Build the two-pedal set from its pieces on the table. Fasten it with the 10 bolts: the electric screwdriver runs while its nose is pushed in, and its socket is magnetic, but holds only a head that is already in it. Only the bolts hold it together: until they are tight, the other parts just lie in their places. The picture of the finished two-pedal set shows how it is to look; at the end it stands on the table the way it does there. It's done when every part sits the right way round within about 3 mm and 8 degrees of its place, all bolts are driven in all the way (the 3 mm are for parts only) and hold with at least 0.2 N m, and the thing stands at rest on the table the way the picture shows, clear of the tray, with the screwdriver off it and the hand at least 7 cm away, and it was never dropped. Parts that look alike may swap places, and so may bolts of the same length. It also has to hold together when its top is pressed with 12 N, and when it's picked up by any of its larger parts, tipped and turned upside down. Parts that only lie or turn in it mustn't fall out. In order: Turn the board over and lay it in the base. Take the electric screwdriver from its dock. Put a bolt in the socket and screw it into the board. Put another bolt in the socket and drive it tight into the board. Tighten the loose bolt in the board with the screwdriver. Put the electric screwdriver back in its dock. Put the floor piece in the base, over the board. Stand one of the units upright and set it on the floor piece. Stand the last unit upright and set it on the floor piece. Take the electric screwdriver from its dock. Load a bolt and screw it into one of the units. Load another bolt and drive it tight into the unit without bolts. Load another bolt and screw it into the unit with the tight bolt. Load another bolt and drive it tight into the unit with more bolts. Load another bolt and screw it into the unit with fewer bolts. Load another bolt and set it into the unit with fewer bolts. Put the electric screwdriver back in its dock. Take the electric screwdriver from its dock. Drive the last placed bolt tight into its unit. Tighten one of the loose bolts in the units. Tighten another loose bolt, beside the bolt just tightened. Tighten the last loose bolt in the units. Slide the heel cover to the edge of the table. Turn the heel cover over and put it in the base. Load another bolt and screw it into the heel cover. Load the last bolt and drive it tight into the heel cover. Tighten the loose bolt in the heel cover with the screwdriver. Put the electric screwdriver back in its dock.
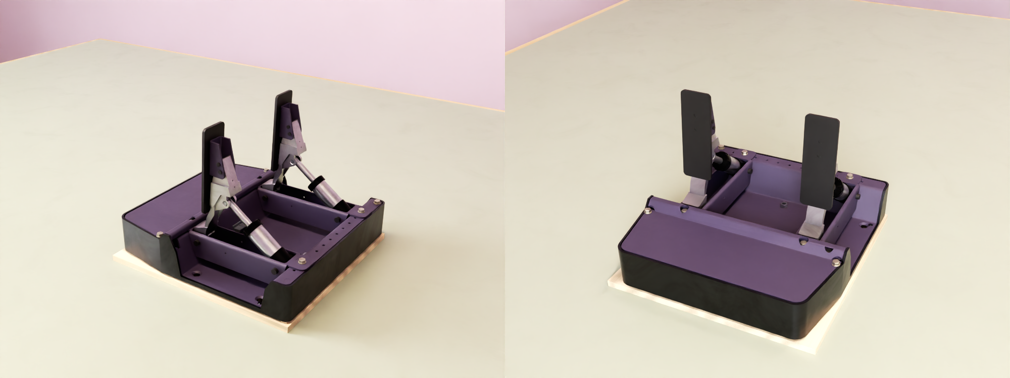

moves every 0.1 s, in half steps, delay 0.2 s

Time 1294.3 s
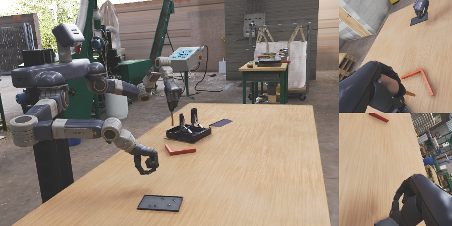C514 R476629543527592473577497563000t518540606i519553607m507544567r490542561l479540555e368575524 L498589658499600502452497588027t515475624i524433625m506432625r489457556l478458551e458583736

R507476602470484464500 L492480436501476498500e527468459
R510476601468486464500 L492478436501476498500
R512476601467486461500 L492476432500474500500
R514476600465486460500t500502499i500498499 L491476429500474500500
R512476599463486460500 L489474428498474499500
